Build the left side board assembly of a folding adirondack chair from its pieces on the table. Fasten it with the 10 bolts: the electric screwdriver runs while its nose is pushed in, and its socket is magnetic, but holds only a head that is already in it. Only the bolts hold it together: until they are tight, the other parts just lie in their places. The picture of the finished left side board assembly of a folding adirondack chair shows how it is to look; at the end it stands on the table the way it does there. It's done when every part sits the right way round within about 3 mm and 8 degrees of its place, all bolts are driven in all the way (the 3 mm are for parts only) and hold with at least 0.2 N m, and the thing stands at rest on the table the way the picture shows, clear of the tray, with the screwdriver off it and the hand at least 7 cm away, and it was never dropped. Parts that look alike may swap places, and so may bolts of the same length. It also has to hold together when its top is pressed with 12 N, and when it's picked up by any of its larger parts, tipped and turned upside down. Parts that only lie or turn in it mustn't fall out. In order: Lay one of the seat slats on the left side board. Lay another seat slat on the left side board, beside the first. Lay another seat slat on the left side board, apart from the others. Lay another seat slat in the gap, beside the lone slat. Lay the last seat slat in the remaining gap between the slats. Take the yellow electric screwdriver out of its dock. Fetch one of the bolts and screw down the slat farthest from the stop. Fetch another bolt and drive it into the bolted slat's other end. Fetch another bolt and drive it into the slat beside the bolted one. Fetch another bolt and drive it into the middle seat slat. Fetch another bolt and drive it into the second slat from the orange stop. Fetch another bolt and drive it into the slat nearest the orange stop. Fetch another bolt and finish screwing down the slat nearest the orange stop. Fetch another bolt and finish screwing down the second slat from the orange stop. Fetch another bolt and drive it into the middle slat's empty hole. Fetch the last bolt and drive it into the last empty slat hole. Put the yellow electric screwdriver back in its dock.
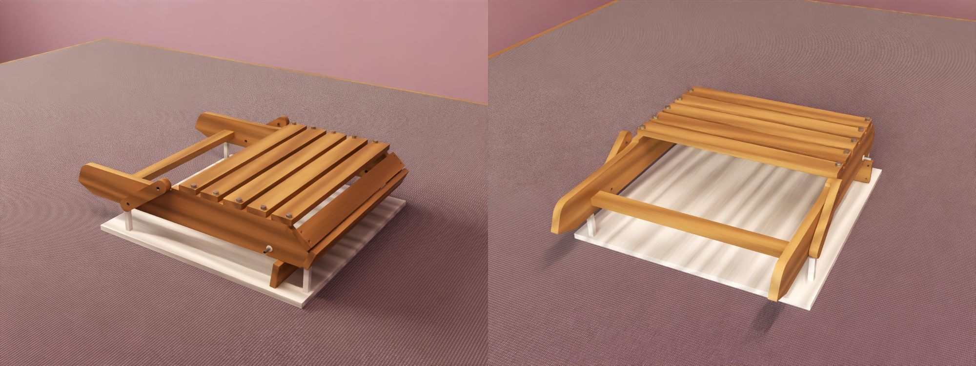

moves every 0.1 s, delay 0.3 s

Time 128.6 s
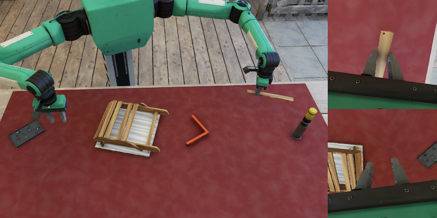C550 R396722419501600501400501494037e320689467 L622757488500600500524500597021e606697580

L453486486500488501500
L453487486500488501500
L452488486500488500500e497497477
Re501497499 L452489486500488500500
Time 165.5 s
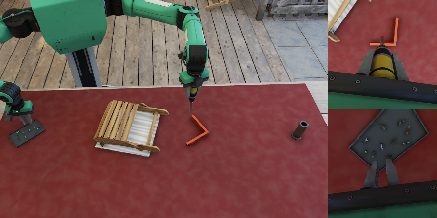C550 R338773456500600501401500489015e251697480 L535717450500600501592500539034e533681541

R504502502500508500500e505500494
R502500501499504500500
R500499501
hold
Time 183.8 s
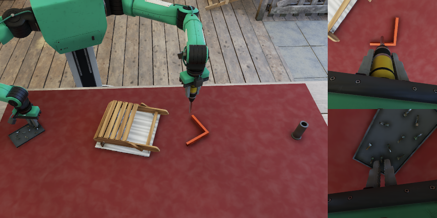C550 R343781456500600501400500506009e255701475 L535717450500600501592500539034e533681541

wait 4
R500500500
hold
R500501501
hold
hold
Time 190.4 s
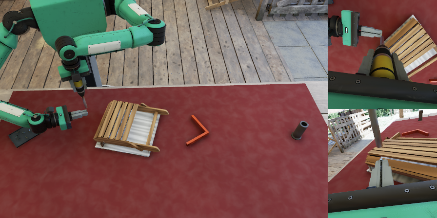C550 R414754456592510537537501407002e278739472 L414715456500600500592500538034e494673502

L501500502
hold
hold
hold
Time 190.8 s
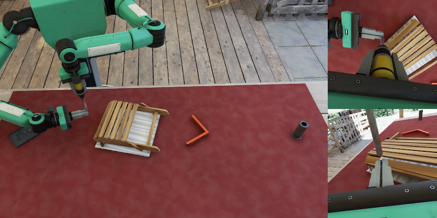C550 R414754456592511537537501407002e278739472 L414717456500600500592500538034e494675502

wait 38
L500502501
L500505501
L500504502
L500502502
L500502501
L501502501500501500500
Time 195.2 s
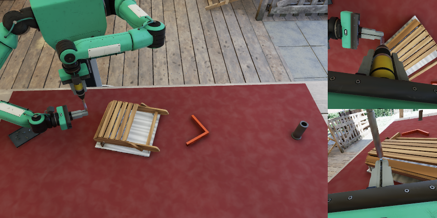C550 R414754456592511537537501407002e278739472 L414719456500600500592500538034e494676502

L501503501
L501504501
hold
L500502502
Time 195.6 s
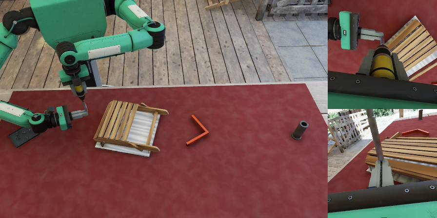C550 R414754456592511537537501407002e278739472 L413720456500600501593500538034e493677501

L500502502
hold
hold
L500502501
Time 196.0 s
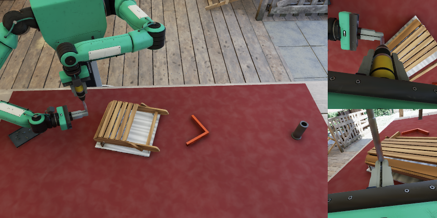C550 R414755456592511537537501407002e278739472 L414721456500600501593500537034e494677501

hold
hold
L500502502
hold
L500498502
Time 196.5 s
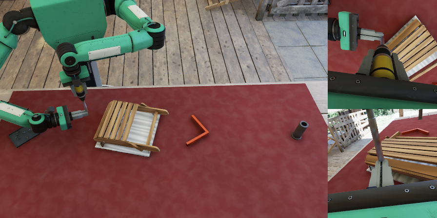C550 R414755456592511537537501407001e278739472 L413722456500600501593499537034e493677501

L500495502
hold
hold
L500499501
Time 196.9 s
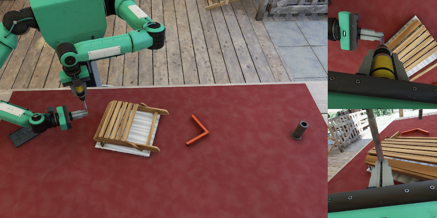C550 R414755456592511537537501407002e278739472 L413721456500600500593500537034e493677501

hold
hold
R500499502500500500515
hold
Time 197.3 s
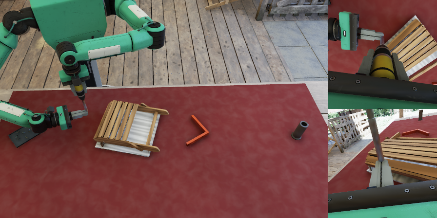C550 R414754456592511537537501407001e278739472 L413721456500600500593500537034e493677501

hold
hold
hold
L500494501
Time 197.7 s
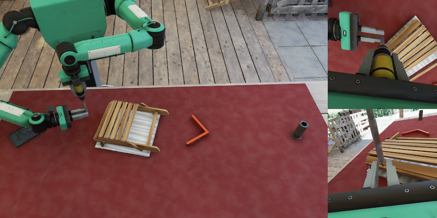C550 R414754456592511537537501407016e278739472 L413721456500600500593500537034e493677501

L500489501
L500487502
L501488502
R501499501
hold
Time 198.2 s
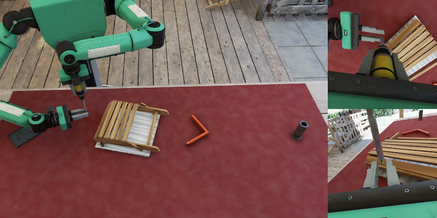C550 R414754456592511537537501407016e278739472 L413719456500600500593500537034e493676501

L500498501
hold
hold
hold
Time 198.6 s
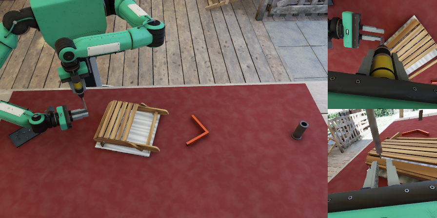C550 R414754456592511537537501407016e278739472 L413716456500600500593500537034e493675502

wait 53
L502498500
L505498495
L510498488
L516498479
R503499502499500501493 L521500472
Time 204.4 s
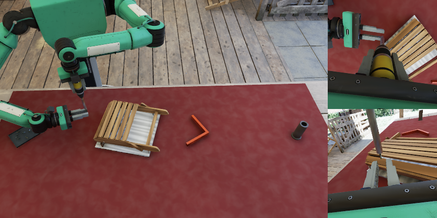C550 R414754456592511537537501407016e278739472 L413716455500600500593500537034e493675501

R507497504498500503500 L524502466
R516496506497500507500 L526505464
R526496509495500513500 L525509465
R534497512493499517500 L522511470
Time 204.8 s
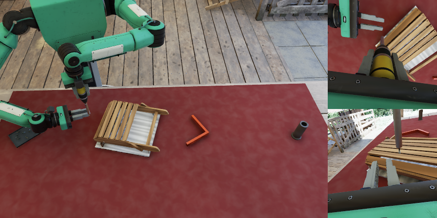C550 R414754456592511537537501407010e278739472 L420716446500600501593500537034e493675502

R539500513492499520500 L517511478
R538504512492500520500e545456458 L512509487
R531508511493501517500 L506506495
R521511508494501513500 L502503500
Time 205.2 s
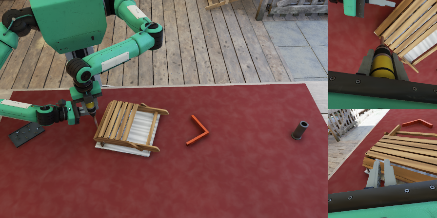C550 R425753460588530536538501407008e286730461 L430721431500600501593500537034e491677500

R512511505496500508500
R505508503
R502505502
R501502502500500501500 L500499501
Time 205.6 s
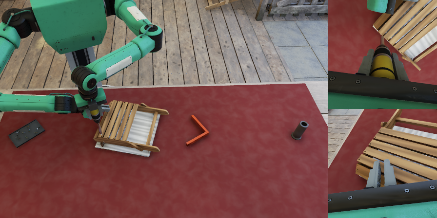C550 R439757464578554532537501407008e304715447 L434724426500600500593500537034e490679500

hold
hold
hold
hold
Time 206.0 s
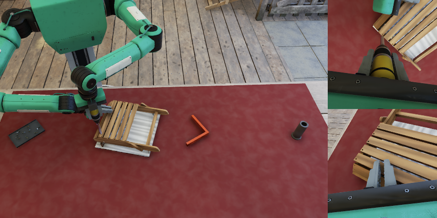C550 R440760464576557531538501407008e307715446 L433725426500600500593500537034e490679500

hold
hold
hold
hold
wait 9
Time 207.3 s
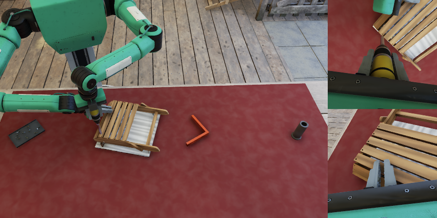C550 R440760464576558531538501407008e307714446 L433725426500600500593500537034e490679500

hold
hold
hold
hold
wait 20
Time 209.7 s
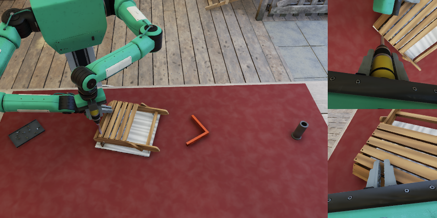C550 R440760464576558531538501407008e307714446 L433725426500600500593500537034e490679500

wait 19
L500499502
L500501502
L499503502
L499504502
L499505502
L500504503
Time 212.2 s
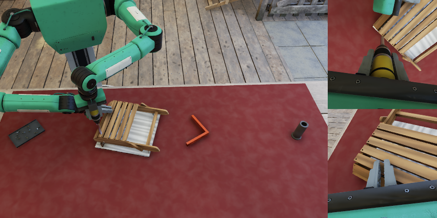C550 R440760464576558531538501407008e307714446 L433725427500600500593500537034e490680500

L500502503
L501501502
hold
L501500502
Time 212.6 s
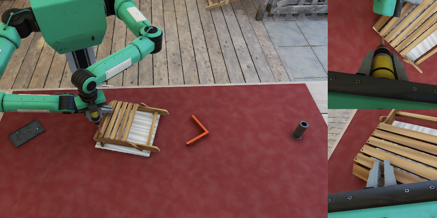C550 R440760464576558531538501407008e307714446 L433728427500600500593500537034e491681500

L501500501
hold
hold
hold
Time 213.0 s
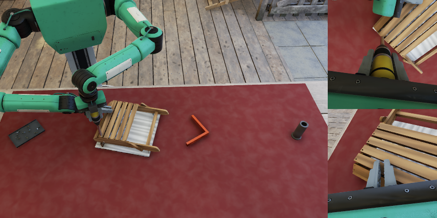C550 R440760464576558531538501407008e307714446 L433729427500600500593500537034e491682500

L501500502
hold
hold
hold
hold
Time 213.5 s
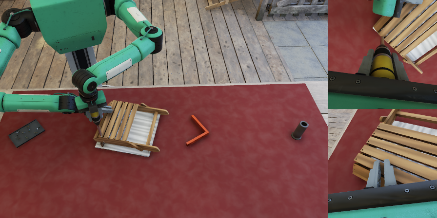C550 R440760464576558531538501407008e307714446 L433729427500600500593500537034e491682500

L500500501
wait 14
L501500501
hold
L501501501
hold
L501501501
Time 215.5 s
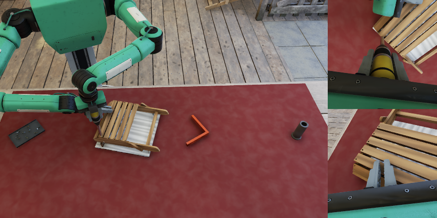C550 R440760464576558531538501407008e307714446 L433729427500600501593500537034e491682500

L501502501
hold
L502501500
hold
L502501501
L501501502
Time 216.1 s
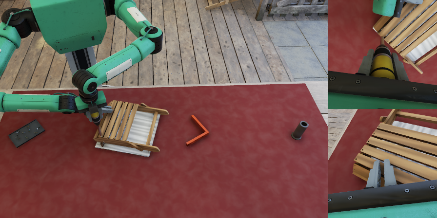C550 R440760464576558531538501407008e307714446 L433729427499600501593500537034e491682500

L500501503
hold
L500501502
L500501501
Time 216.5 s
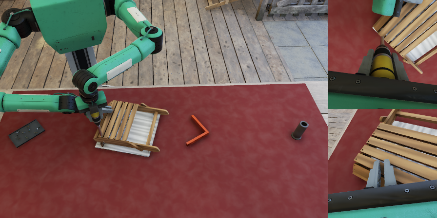C550 R440760464576558531538501407008e307714446 L433729427499600500593500537034e491682500

L499501501
L500501500
hold
L501501500
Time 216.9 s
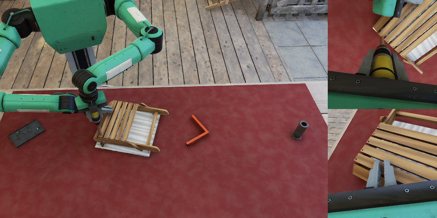C550 R440760464576558531538501407008e307714446 L433729427500600500593500537034e491682500

L501501501
hold
hold
L501501501
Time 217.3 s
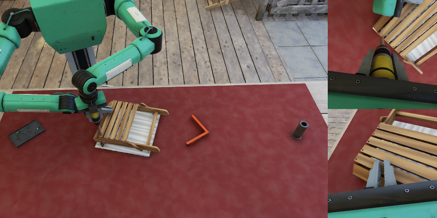C550 R440760464576558531538501407008e307714446 L433729427500600501593500537034e490682499

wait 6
L501500501
hold
hold
L501501501
L501502502
hold
L501502501
hold
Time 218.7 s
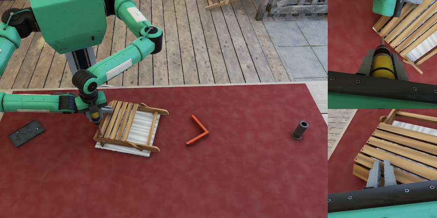C550 R440760464576558531538501407008e307714446 L433729427499600501593500537034e491682500

L501502500
hold
L502501502
hold
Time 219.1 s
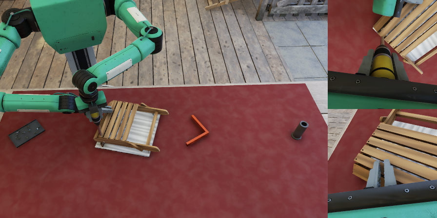C550 R440760464576558531538501407008e307714446 L433729427499600501593500537034e491682500

L500498503
R500499502
L499498502
L499498501
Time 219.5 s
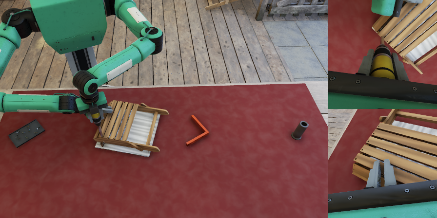C550 R440760464576558531538501407008e307715446 L434730427500600500593500537034e491682500

hold
L500498500
L500498500
hold
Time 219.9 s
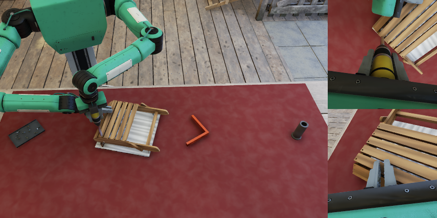C550 R440760464576558531538501407008e307714446 L433730427500600500593500537034e491682500

L501498502
hold
hold
hold
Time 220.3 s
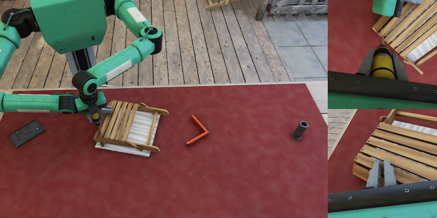C550 R440760464576558531538501407008e307714446 L433730427500600501593500537034e490682499

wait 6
L499497502
L498497502
hold
hold
hold
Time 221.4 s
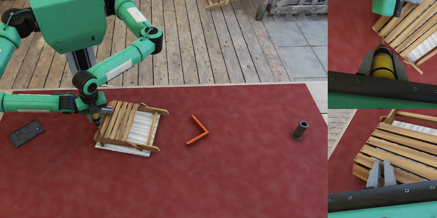C550 R440760464576558531538501407008e307714446 L433730427500600500593500537034e491682500

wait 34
R500500501
R500502501
R501504501
R501504502
R501505502
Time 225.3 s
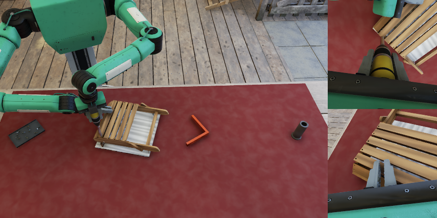C550 R440760464576558531538501407008e307715446 L432730427500600500593500537034e491682500

L501499501
hold
hold
hold
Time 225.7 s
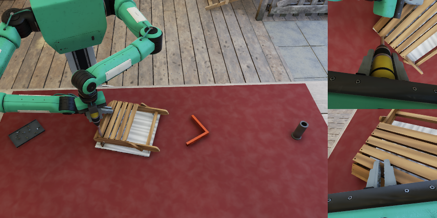C550 R440761464576557531538500407008e307715446 L432730427500600500593500537034e491682500

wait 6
L500499501
L500502501
L501504501
L501504501
L501505501
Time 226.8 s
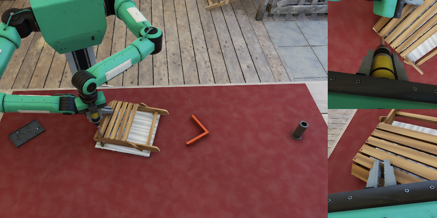C550 R441761464576557531538500407008e307716446 L432731427500600500593500537034e490683499

hold
L501504501
hold
L501504501
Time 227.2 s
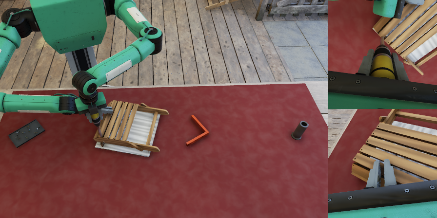C550 R441761464576557531538500407008e307716446 L432731427500600500593500537034e491683499

L501504501
hold
L500504501
hold
